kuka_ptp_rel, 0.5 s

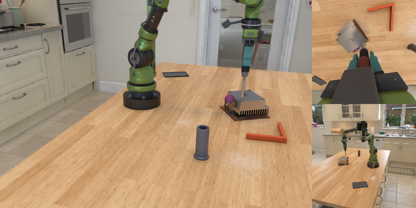R joints 17 20 18 84 -34 92 -32, 435 -30 234, -1 0 -100, 9 -100 0, 35. Camera 464 -1164 485, -30 88 -36, 95 32 0

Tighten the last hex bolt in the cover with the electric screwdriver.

PTP_REL {A1 0.03, A2 0.16, A3 -0.03, A4 0.59, A5 0.33, A6 -0.96, A7 0.41}
GRIP(0.0)
